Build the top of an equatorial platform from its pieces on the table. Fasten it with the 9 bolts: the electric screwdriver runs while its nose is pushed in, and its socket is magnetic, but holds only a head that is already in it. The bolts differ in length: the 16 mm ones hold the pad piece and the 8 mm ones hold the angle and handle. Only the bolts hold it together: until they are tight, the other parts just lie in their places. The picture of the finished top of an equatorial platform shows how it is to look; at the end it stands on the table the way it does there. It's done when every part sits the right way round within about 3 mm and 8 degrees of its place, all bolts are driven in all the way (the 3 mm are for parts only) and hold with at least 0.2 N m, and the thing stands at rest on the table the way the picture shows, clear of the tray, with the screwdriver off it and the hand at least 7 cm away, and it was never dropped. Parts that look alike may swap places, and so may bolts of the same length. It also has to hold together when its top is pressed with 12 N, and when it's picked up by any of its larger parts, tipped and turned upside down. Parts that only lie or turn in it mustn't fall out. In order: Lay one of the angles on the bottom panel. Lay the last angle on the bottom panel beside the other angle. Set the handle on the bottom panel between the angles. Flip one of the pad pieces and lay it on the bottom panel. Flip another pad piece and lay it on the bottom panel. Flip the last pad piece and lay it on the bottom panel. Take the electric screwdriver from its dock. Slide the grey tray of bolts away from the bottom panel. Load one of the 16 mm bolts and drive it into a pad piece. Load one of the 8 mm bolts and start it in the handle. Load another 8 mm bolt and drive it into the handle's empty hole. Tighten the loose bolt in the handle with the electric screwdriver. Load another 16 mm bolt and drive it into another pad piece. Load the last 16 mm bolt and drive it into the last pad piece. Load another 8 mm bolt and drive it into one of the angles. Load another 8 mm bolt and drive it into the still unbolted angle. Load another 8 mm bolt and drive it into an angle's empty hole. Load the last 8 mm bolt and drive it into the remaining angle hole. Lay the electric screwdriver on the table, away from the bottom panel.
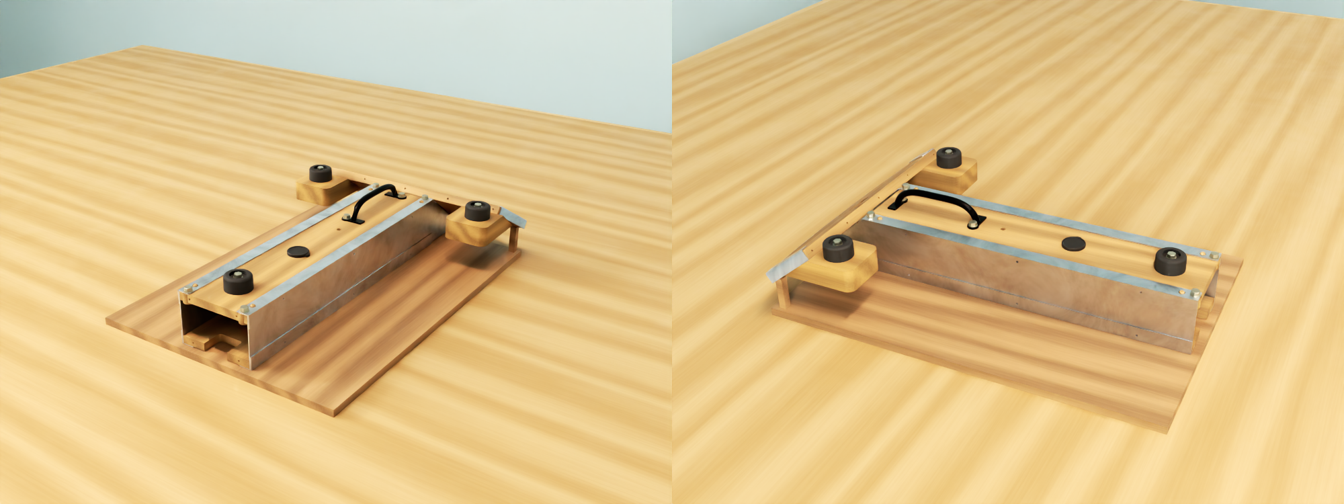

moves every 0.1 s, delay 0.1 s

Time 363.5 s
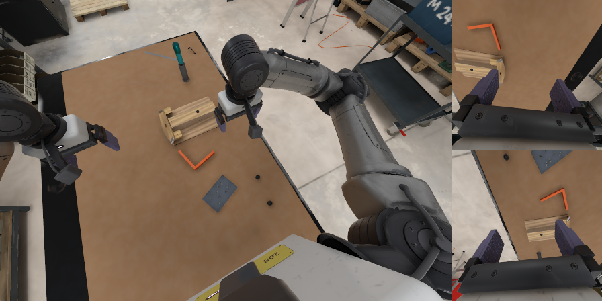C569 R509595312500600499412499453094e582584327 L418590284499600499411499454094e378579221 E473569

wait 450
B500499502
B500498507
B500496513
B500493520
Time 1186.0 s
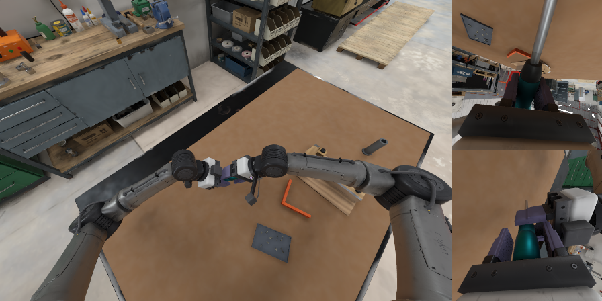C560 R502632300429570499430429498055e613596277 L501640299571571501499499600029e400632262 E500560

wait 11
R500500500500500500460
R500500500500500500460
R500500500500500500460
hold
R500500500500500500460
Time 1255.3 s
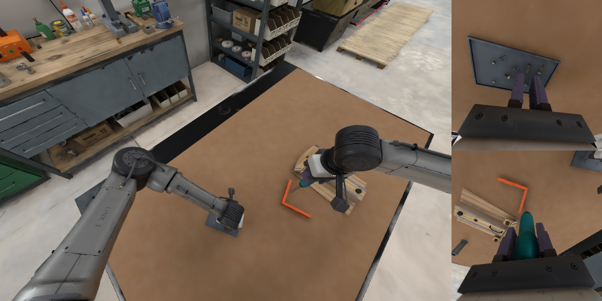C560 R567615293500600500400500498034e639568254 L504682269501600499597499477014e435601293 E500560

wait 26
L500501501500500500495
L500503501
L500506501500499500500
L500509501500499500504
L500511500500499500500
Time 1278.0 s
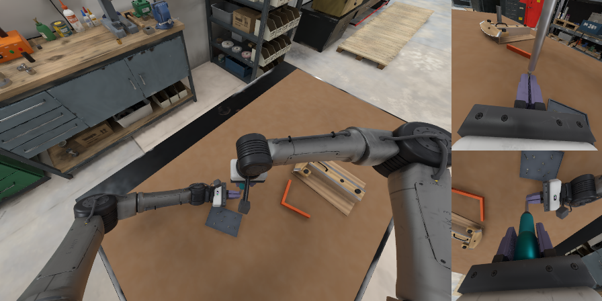C560 R515622293499600500400499498034e597572291 L515671293599513499499500400002e401628267 E500560

R499503501
hold
hold
R500500500
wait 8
L500499500
hold
hold
hold
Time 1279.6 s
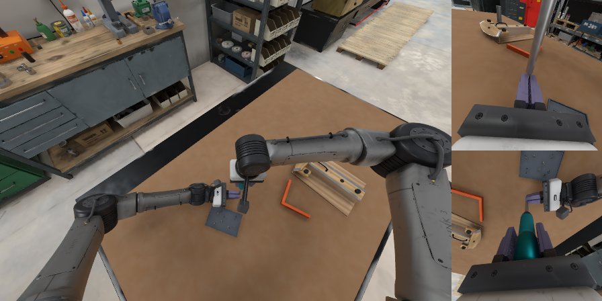C560 R514623293499600500400499498034e597573291 L515671293599513499499500400002e401628267 E500560

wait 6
R500499500
R499498499
R499498498
hold
hold
R500501501
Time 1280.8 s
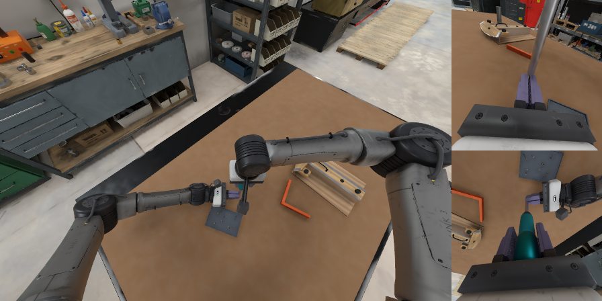C560 R514623292499600500400499498034e596572291 L515671293599513499499500400002e401628267 E500560

R500502501
R500503500
R500504500501500500500
R500505500
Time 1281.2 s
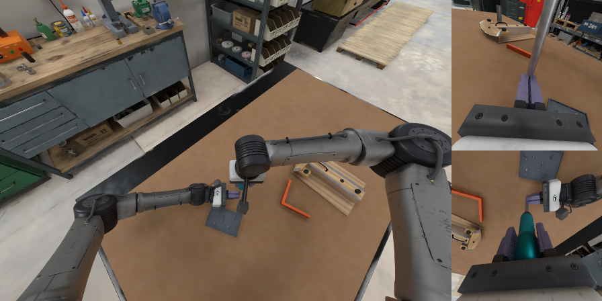C560 R514623293499600499400499498034e596573291 L515671293599514500500500400002e401628267 E500560

R500505500
hold
hold
hold
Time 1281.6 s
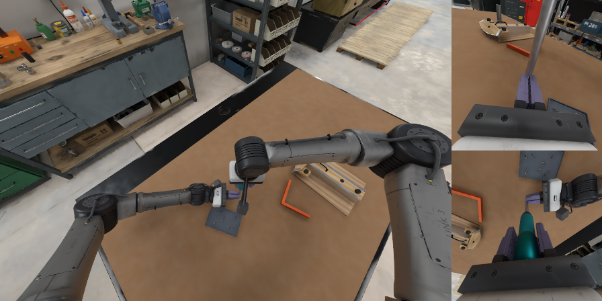C560 R514624293500600501400500498034e596573291 L515671293599514499499500400002e401628267 E500560

hold
hold
R500500500
R501498500
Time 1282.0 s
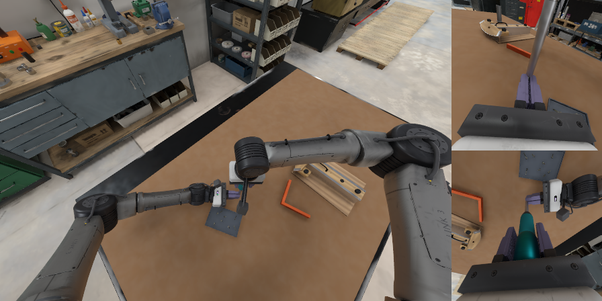C560 R514624292500600500400500498034e596573291 L515671293599514500500500400001e401628267 E500560

R501497500
hold
hold
hold
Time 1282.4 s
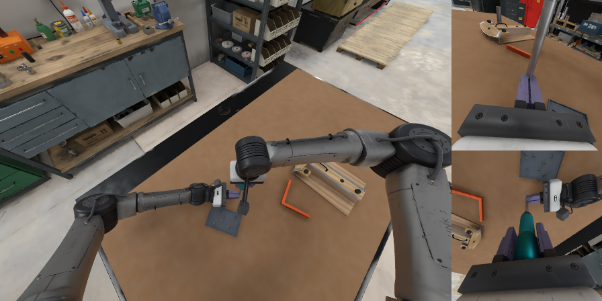C560 R514624292499600500400499498034e597573291 L515670293599513499499500400001e401628267 E500560

hold
hold
hold
hold
hold
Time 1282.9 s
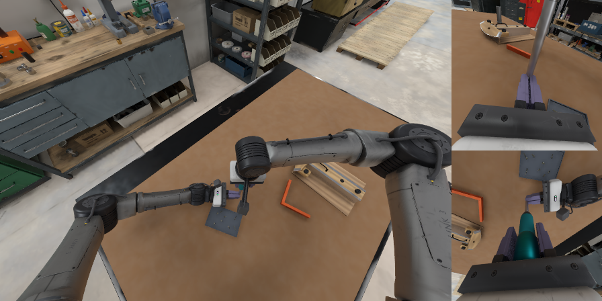C560 R514624292499600500400499498034e597573291 L515671293599513499499500400001e401628267 E500560

hold
hold
hold
hold
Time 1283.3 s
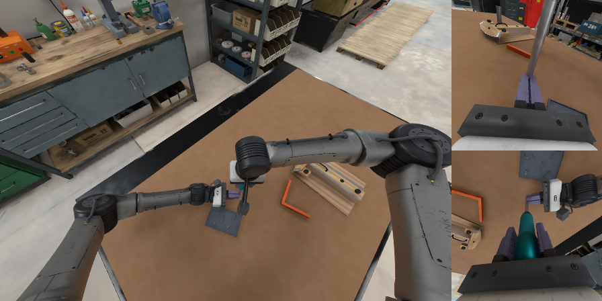C560 R514624292499600500400499498034e597573291 L515671293599513499499500400001e401628267 E500560

hold
hold
hold
hold
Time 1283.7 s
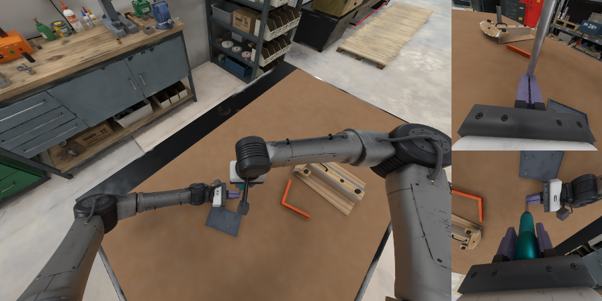C560 R514624292499600500400499498034e597573291 L515671293599513499499500400001e401628267 E500560

hold
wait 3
R500500500
R500502501
R500504501
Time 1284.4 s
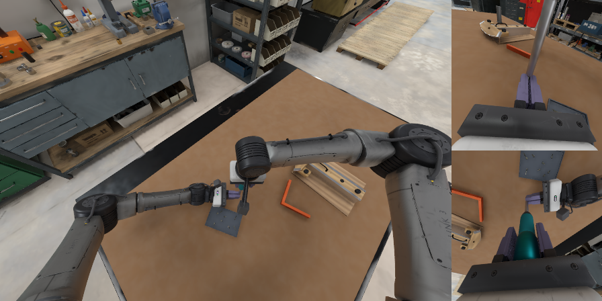C560 R514624292499600500400499498034e597573291 L515671293599513500500500400002e401628267 E500560

R500505501
R500505500
hold
hold
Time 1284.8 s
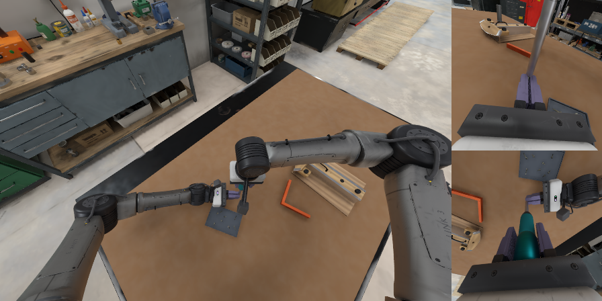C560 R514625293499600500400499498034e597574291 L515671293599514500500500400002e401628267 E500560

hold
R500500501
R500497501
R500497501
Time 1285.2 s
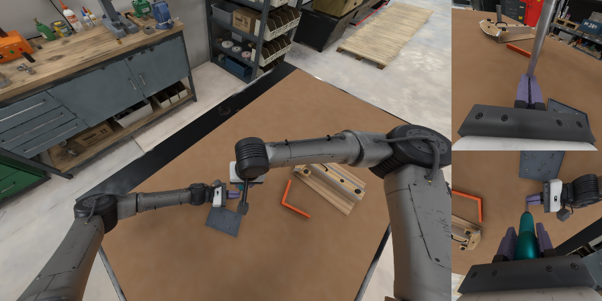C560 R514625293500600500400500498034e596574291 L515671293599514500500500400002e401628267 E500560

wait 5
R500499500
hold
hold
hold
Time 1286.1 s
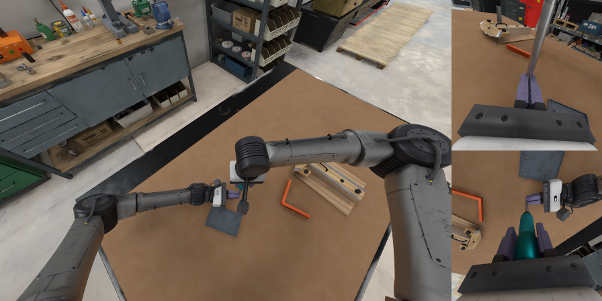C560 R514624293499600500400499498034e597574291 L515671293599513500500500400002e401628267 E500560

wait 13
L500500500500500500514
L500500500500500500510
hold
hold
hold
hold
hold
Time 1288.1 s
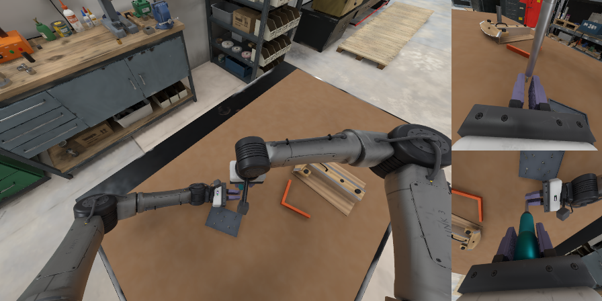C560 R514624293499600500400499498034e597574291 L515671293599513500500500400012e401628267 E500560

hold
hold
hold
hold
hold
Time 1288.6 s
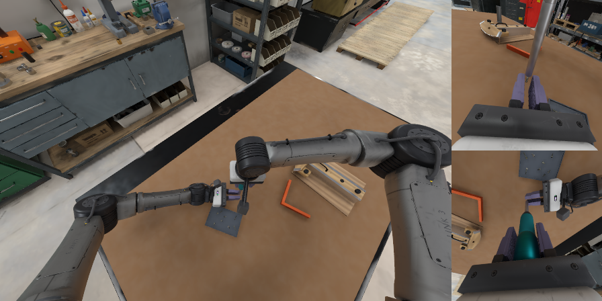C560 R514624293499600500400499498034e597574291 L515671293599513500500500400012e401628267 E500560

hold
R500497501 L497501500
R500495501 L494502500
R500491500 L490502500
R500488499 L487502500
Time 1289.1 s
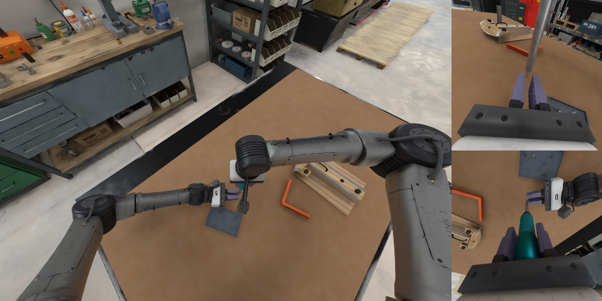C560 R514623293499600500400499498034e597573291 L513671293599513499500500400012e400628267 E500560

R500486499 L485503500
R501487500 L486503500
R501490500 L490502500
R500494500 L495501500
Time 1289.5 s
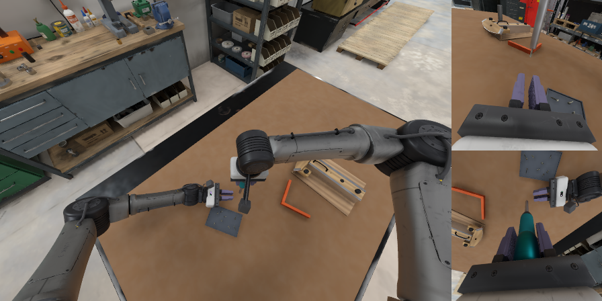C560 R515618292499600500400499498034e597570291 L507672293599513500500500400012e396627265 E500560

L498501500
hold
R500499500
hold
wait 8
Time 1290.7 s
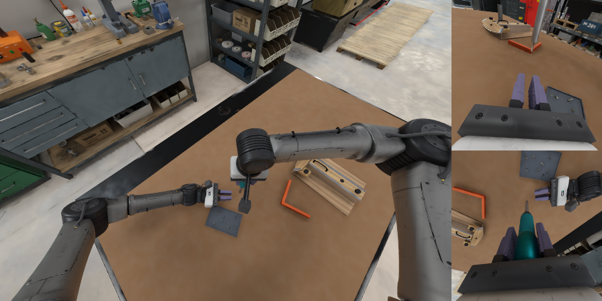C560 R514617292499600500400499498034e597569291 L506673293599513500500500400012e395627264 E500560

hold
hold
hold
hold
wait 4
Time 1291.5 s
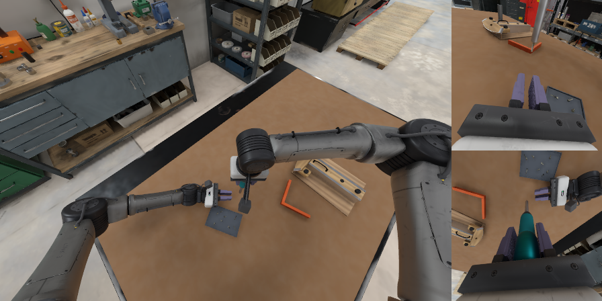C560 R514617292499600500400499498034e597569291 L506673293599513500500500400012e395627264 E500560

hold
hold
hold
hold
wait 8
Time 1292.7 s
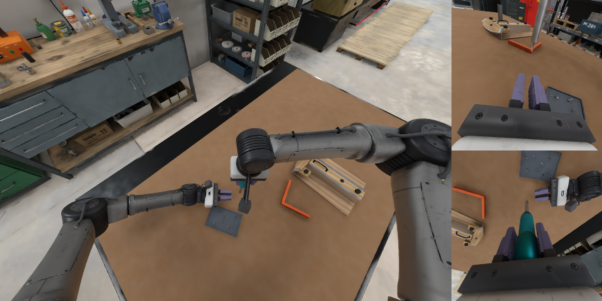C560 R514617292499600500400499498034e597569291 L506673293599513500500500400012e395627264 E500560

hold
hold
hold
hold
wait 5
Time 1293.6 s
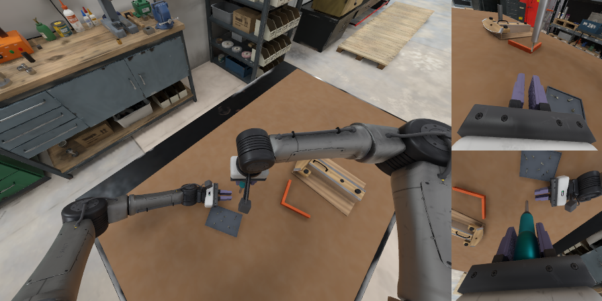C560 R514617292499600500400499498034e597569291 L506673293599513500500500400012e395627264 E500560

hold
hold
hold
hold
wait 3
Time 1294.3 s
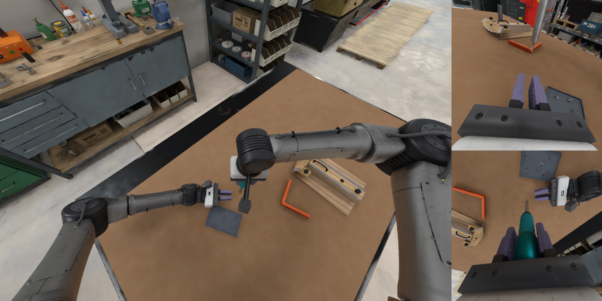C560 R514617292499600500400499498034e597569291 L506673293599513500500500400012e395627264 E500560

hold
hold
hold
hold
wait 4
